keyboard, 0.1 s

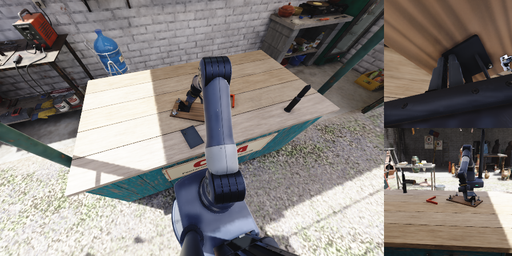R -15 675 671, -25 96 15, -52 0 -86, 6. Base. Camera 1469, 0 82 57, 100 0 0

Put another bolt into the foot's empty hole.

> f1 x6
